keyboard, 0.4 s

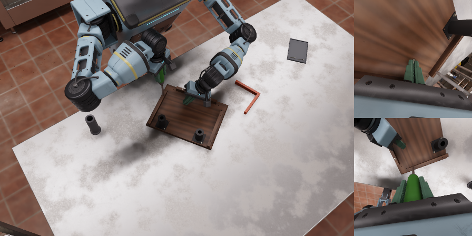R -60 1014 760, 8 100 1, -51 5 -86, 33. L 51 1171 731, -50 87 -3, -87 -50 0, 1. Base. Camera 1961, 1 88 48, 100 -1 0

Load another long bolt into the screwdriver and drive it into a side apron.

R> x33 L> x1
